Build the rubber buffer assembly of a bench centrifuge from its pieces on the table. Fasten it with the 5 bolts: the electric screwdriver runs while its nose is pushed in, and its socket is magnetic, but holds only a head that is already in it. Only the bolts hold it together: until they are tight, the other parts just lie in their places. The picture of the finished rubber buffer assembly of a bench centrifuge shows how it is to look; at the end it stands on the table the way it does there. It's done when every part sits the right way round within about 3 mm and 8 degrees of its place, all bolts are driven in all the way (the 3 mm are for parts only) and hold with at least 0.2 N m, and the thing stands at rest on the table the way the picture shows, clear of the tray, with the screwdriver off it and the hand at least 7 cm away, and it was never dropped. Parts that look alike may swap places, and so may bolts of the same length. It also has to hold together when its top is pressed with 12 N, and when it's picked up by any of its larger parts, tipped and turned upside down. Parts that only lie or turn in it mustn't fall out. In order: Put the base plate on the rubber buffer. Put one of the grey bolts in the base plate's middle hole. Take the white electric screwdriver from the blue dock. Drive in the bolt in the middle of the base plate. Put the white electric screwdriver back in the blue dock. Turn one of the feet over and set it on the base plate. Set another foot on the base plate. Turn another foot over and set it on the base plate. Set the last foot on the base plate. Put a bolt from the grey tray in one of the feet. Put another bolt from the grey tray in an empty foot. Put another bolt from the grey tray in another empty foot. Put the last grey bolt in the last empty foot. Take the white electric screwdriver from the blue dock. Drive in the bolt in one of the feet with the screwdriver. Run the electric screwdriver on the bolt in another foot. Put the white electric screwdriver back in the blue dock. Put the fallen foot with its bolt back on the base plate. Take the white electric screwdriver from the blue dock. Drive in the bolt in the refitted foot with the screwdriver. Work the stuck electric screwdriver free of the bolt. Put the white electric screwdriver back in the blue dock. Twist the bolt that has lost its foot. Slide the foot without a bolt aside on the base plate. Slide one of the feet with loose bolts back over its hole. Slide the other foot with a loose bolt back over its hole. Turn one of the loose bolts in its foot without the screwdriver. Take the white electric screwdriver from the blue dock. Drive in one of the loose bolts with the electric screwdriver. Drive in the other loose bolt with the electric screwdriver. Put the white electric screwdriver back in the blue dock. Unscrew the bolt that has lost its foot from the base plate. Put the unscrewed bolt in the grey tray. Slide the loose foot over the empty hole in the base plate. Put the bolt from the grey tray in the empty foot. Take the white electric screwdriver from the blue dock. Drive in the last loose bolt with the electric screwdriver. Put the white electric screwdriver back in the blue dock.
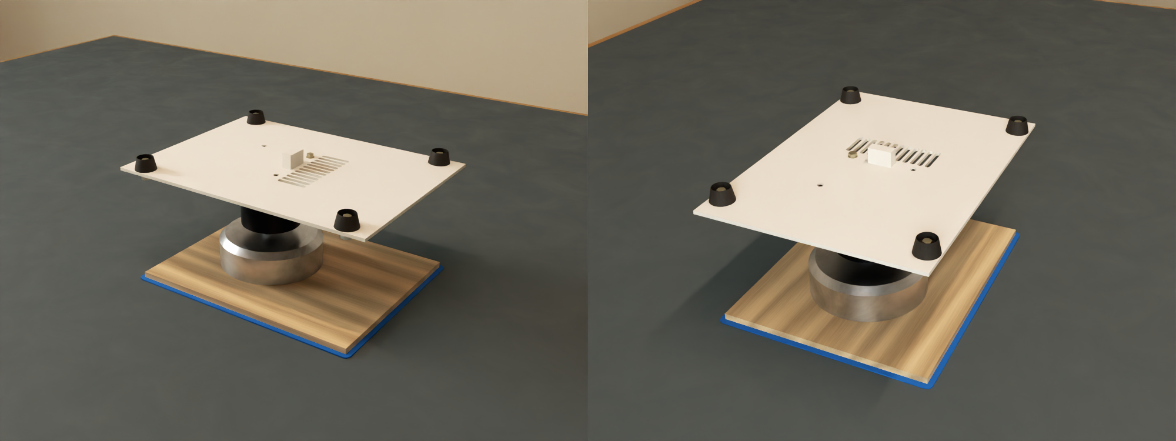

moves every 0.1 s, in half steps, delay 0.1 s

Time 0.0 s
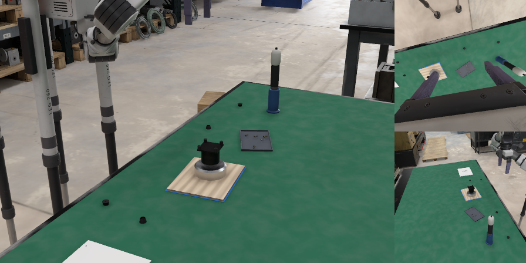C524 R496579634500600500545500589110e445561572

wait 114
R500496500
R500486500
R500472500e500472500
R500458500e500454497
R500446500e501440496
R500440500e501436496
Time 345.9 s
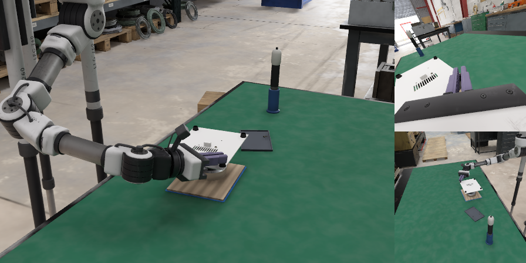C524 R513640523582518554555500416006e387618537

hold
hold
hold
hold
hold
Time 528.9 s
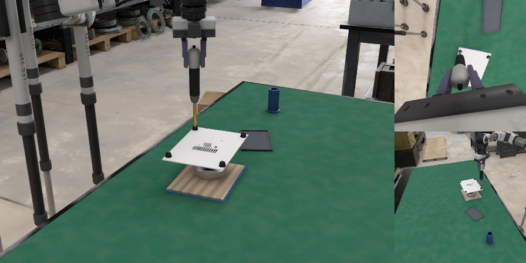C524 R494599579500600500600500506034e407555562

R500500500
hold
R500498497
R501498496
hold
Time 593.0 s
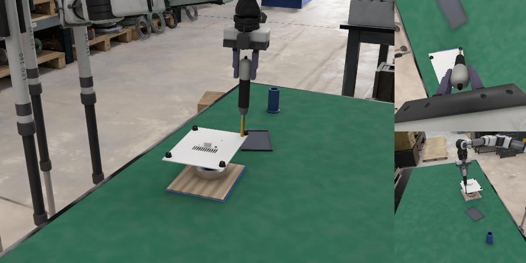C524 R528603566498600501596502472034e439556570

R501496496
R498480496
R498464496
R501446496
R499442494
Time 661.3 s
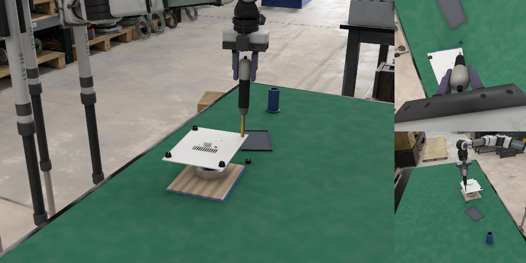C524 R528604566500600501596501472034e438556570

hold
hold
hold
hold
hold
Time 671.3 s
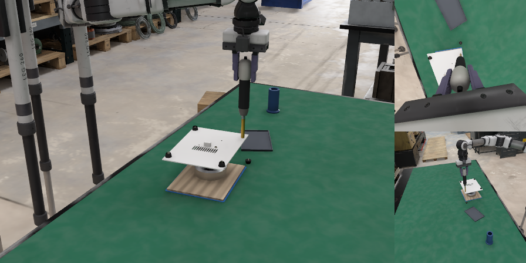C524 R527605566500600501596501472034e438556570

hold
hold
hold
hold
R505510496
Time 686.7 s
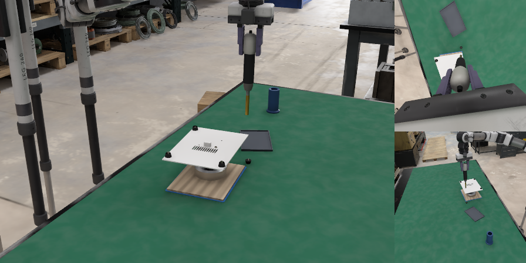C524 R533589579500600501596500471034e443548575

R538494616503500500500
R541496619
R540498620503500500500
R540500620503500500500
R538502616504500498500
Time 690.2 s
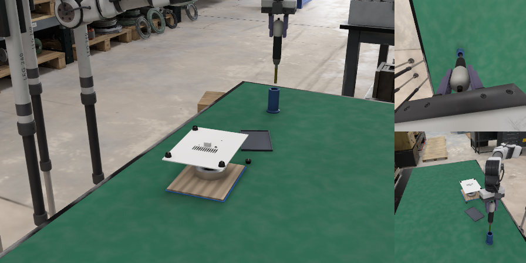C524 R564603676502600507596500471034e485555626

R500564503
R500580503
R499584502
R497570500
R499552502
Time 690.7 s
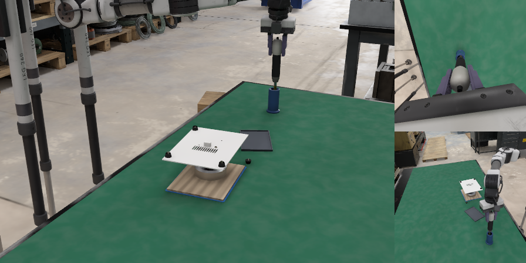C524 R564621676502600507596500471034e486564624

R500530500
R499518502500500500526
R500508500
hold
hold
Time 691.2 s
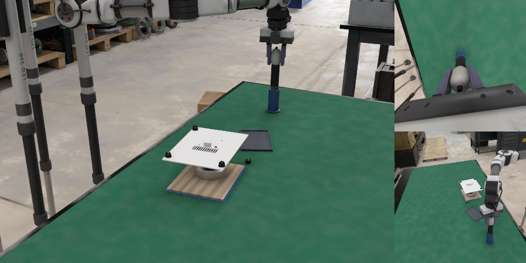C524 R564626676502600507596500471049e486566624

hold
hold
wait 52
R500498500
R500492500
R500480503
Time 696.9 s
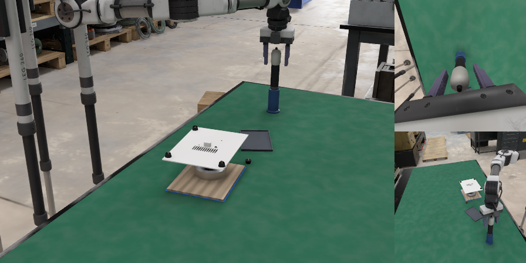C524 R564626676502600507596500471060e486566624

R499464502
R499448502
R497428498
R496414495
R494414481499500502500
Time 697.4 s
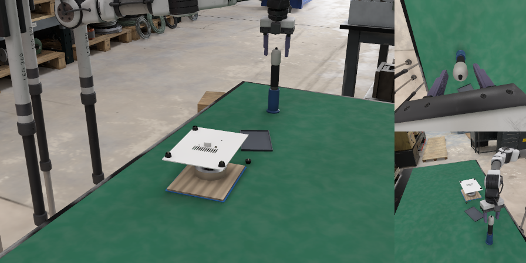C524 R564614677502600507596500471060e485559624

R491424466496500502500
R482442441492500504500
R472462421489498504495
R465482401485498506500
R462494391482498507500
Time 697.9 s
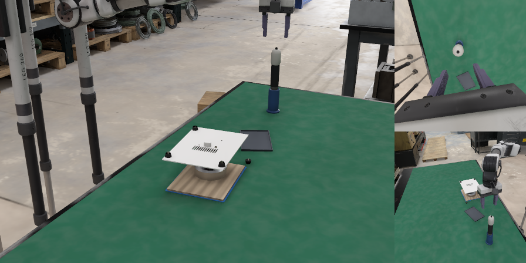C524 R560599663500600501596500472060e481551616

R459508389481498506505
R459518389481498506495
R462528388480498507500
R466534386480498507500
R469540391481498506500
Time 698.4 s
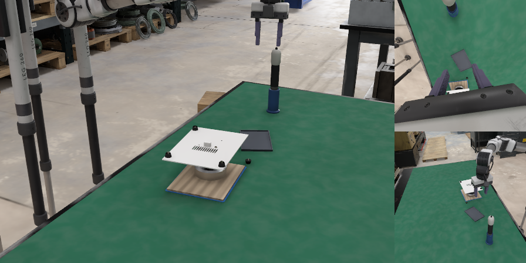C524 R550602635495599485596500474050e472549601

R470544394481498506495
R469552399481498506500
R470560400480498507500
R472568401481498506500
R474574405479498504495
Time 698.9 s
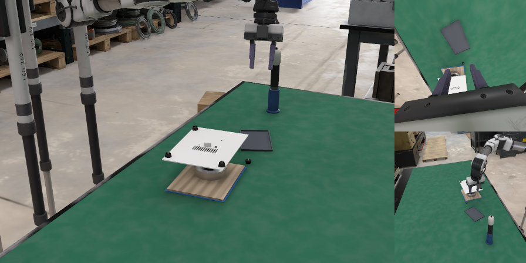C524 R542615609491594468597501475045e464552591

R474580412479498504500
R476584422481496506500
R480590427481498506500
R481598433479498504494
R484604438480498503500
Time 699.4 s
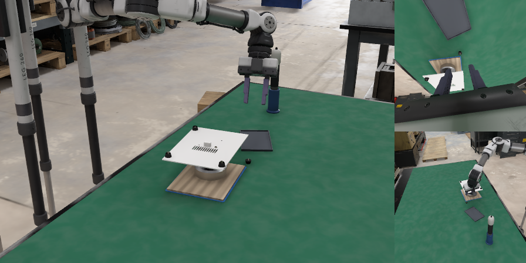C524 R537636589488587453597501477034e462560586

R488604446482498504500
R493594457485498504500
R493580470488498503500
R492556481492498501500
R492536491
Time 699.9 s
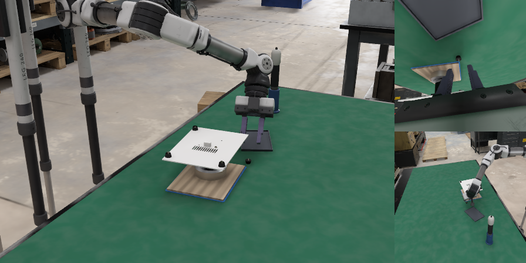C524 R534659577486580441598501478034e465572588

R494518495
hold
hold
hold
hold
hold
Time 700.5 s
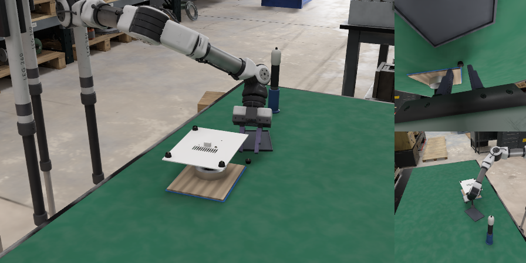C524 R533663576487579440598501479034e465573587

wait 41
R501500498497500500500
R499506494494500501500
R497512490492500501494
R495518486492500501500
R497522488490500503500
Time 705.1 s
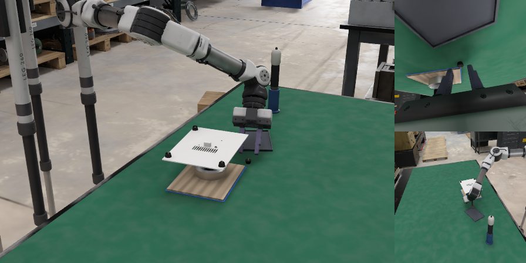C524 R533664575486577437598500479034e466574588

R499520492493500502504
R501514496
hold
hold
hold
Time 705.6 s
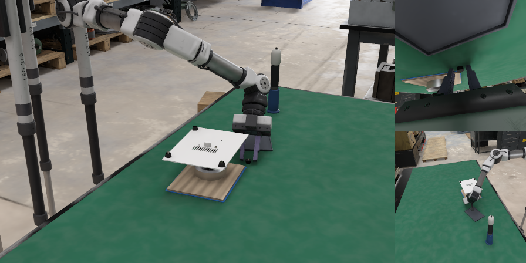C524 R532668573485574435598501479028e467577590

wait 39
R500500500500500500494
hold
hold
hold
R500500500500500500494
hold
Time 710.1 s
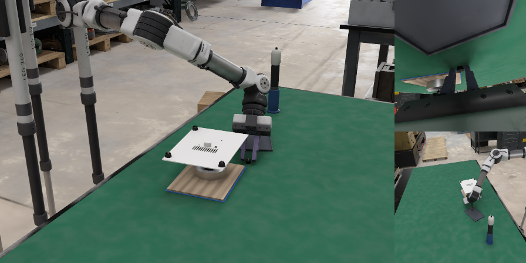C524 R532668573485574435598501479017e467577590

R500500500500500500494
hold
R500500500500500500494
hold
hold
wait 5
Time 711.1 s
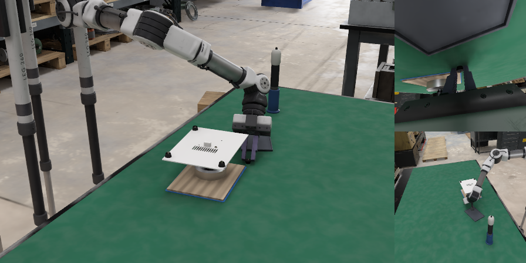C524 R532668573485574435598501479016e467577590

hold
hold
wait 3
R499500502
R498500503
R491498508
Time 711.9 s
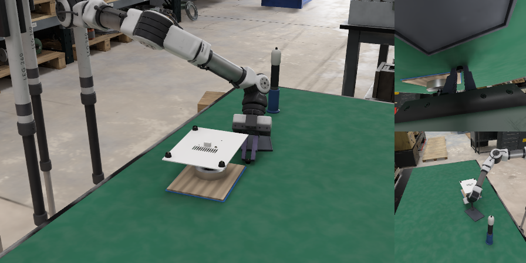C524 R532668574485574434598501479016e467576590

R485496514500502500500
R475494524e488496489
R467496530500504500500
R462500534
R461506535500504500500
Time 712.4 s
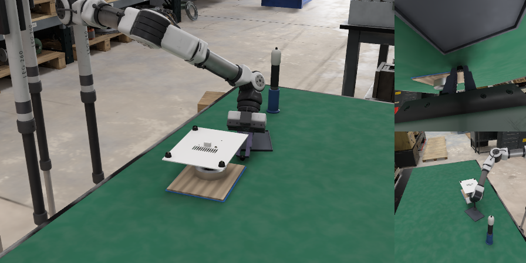C524 R527666579485574435597500477016e464575587

R464502538500506500500
R465500539
R465498539502506501500
R465498539500506500500
R467498540500508500500
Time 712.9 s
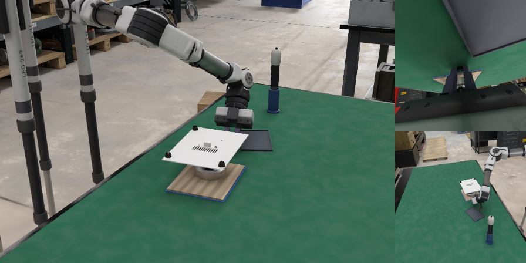C524 R518667588482574436596500473016e463574586

R472500544499508502500
R474500548500508503500
R477500550500508500500
R479500554500508500500
R481500556500506500500
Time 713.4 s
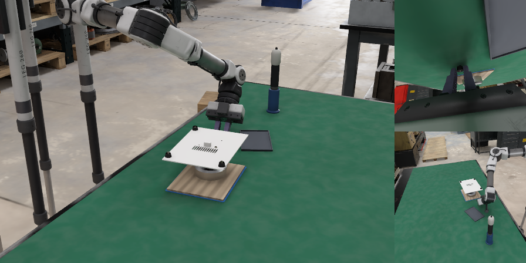C524 R511667600478574437594500467016e465575588

R484502551502506501500
R486502545500506500500
R490502533
R493502522500502500500
hold
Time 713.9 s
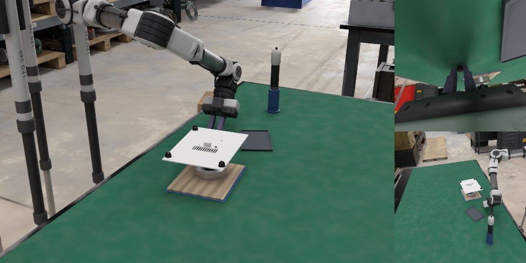C524 R507667611475574438593500463016e468577591

R498500503
hold
hold
hold
hold
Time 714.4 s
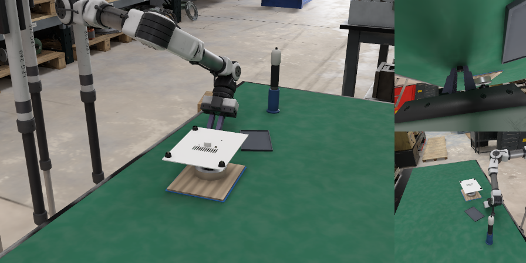C524 R507667611475574438593501463016e468577591

hold
hold
hold
hold
hold
hold
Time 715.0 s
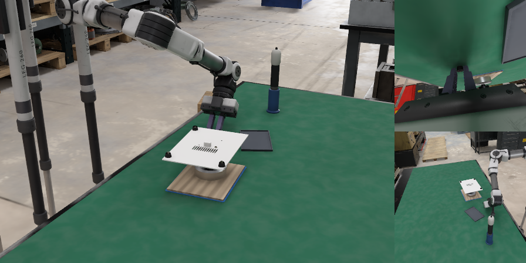C524 R507667611475574438593501463016e468577591

hold
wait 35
R500500503500502500500
R504500508
R506500519500504500500
R506500532500506500500
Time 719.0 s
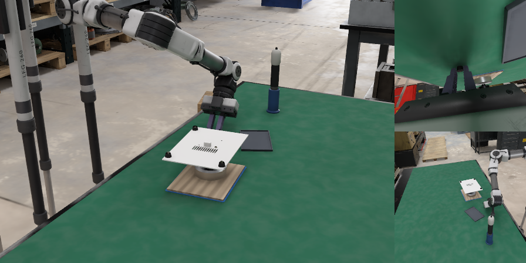C524 R507667612474574438592501462016e469578592

R506500542500508500500
R505502546503508500500
R505500544511508496500e514488515
R505498534521506488500
R503496522534504481500
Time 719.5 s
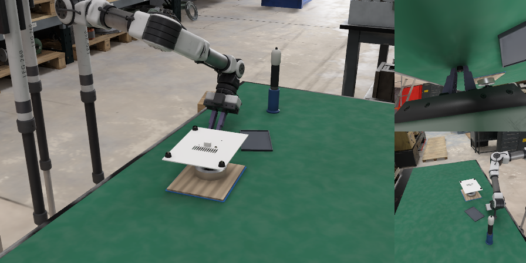C524 R509667623472577443590501456016e472577596

R502498511549502475500
R500500503559502472500
R500500500563500470500
R500502500564500468500
R500502500563500467500
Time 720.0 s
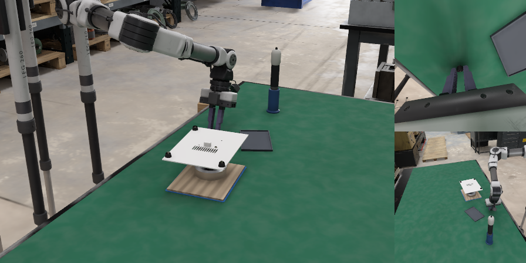C524 R509667625491598484589501455016e449579575

R500502500563500467500
R499504502565500467500
R500504503563500467500
R500504503557500471500
R502504501545500477500
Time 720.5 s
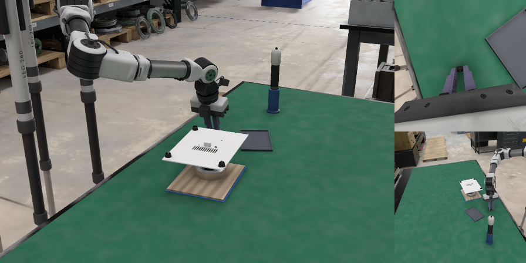C524 R509667625518592536589500455016e417596565

R500504500532502484500
R502504501518502489515
R500502500508500496511
hold
hold
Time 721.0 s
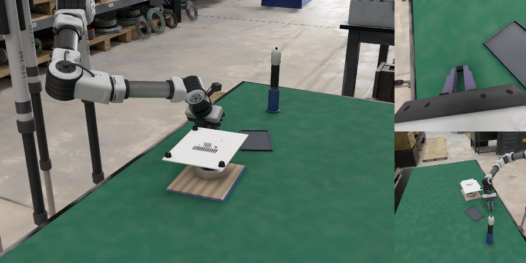C524 R509668625527580554589500455016e408604567

hold
R499500502
hold
hold
hold
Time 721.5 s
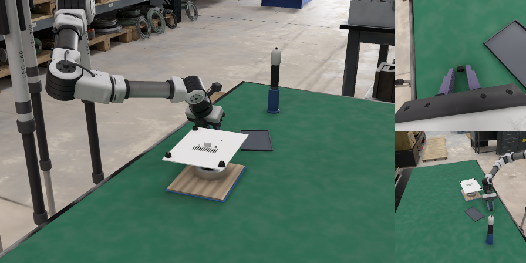C524 R509668625527580554589500455027e408604567

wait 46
R500498500493500502500
R503496500484500508500
R502494501472500514500
R502496501460498520500
R500498503451498525500
R502498504443498529500
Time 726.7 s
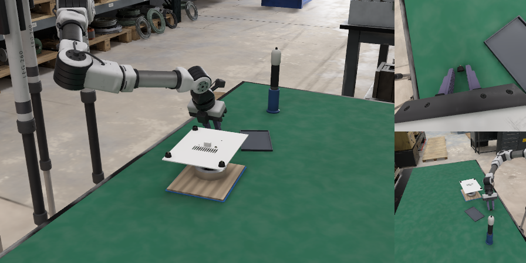C524 R509667626517592535590500456027e423590565

R502500504440500530500
R503500502440500530500e632444554
R502502501440500530500
R499502502443498529500
R499504502447498527500
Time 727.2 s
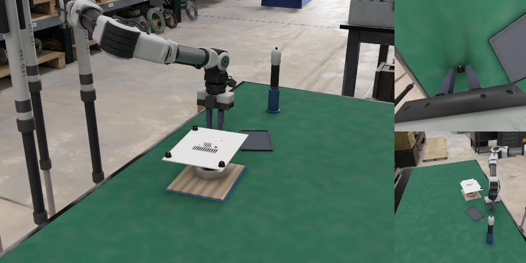C524 R509667626492599485590500456027e455576579

R500504500453498522500
R500504500465500516500
R500504500477500510494
R500502500490500507500
hold
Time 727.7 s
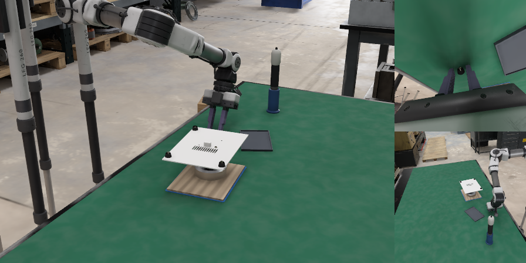C524 R509668626478587455590500456027e469576593

hold
R500500500500500500494
hold
R500500500500500500494
hold
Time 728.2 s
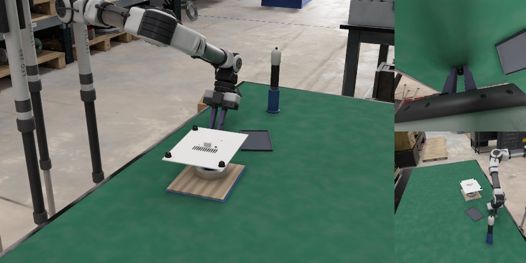C524 R509668627477586455590501456016e469576593

R500500500500500500494
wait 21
R500498500
R500492500
R501486498
R502476497502500497500
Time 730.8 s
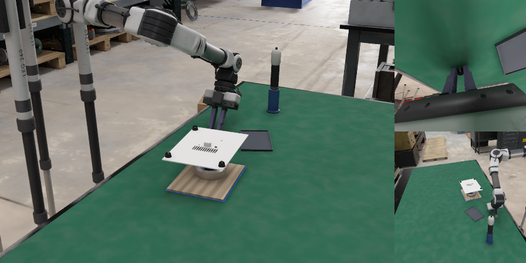C524 R509667627477586455590501456016e469575593

R505464494505500496500
R508450486515500494500
R511440476526500489500
R513430457536502482500
R513422442545502477500e382476408
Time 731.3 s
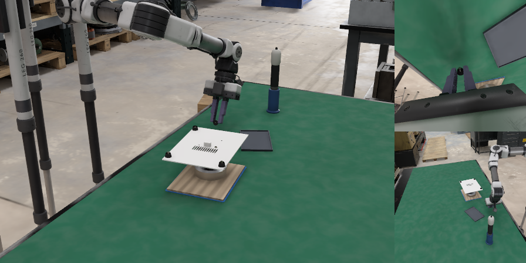C524 R511656623483593466590501457016e459567582

R517424428555502474500
R523434417559500472500
R530448407560500470500
R535462401561502469500
R536476397561502469500
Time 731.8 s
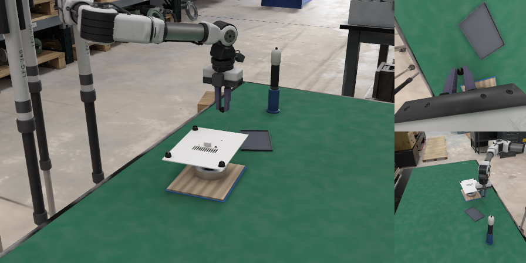C524 R517639603506599513590501456016e426573564

R532486394561502469500
R531494396559500469500
R530498397555500471500
R528506411546500475500
R522512424537502481500
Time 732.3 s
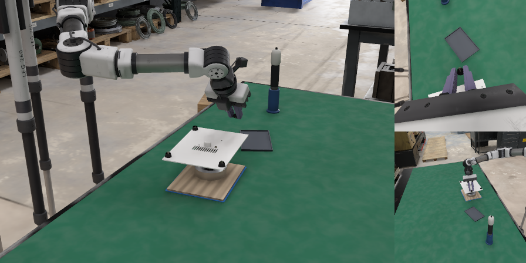C524 R525636577529575559590500455016e421593565

R518514446525502486500
R512512464513500492500
R508508483505500496500
hold
hold
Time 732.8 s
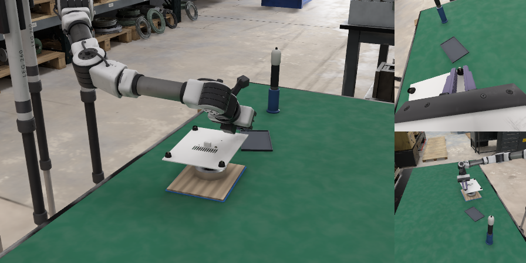C524 R528639567536562570589500455016e428596568

hold
hold
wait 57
R500502500
R500506500
R500512500
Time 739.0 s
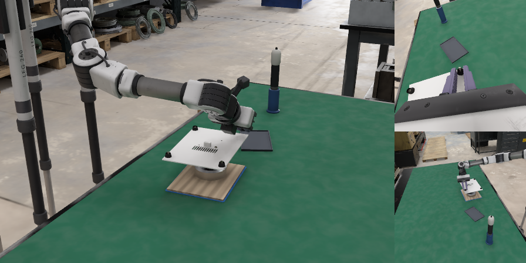C524 R528639567536562570589500455016e428597568

R500514500
R500514500
R498510499
R498506499
hold
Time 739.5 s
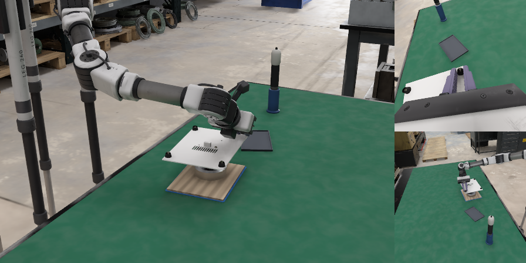C524 R528642567536562570589500455016e428598569

hold
hold
hold
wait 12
R500502500
R502504501
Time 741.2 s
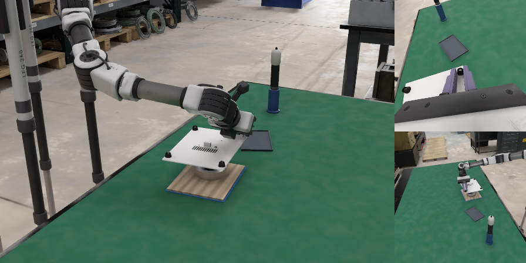C524 R528642567536562570589500455016e428598569

hold
R499502502
hold
R500502500500500500515
R503502500500500500510
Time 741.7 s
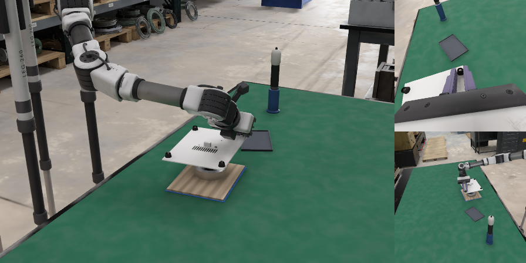C524 R528643567536562570589500455016e428598569

hold
R500498500
hold
hold
hold
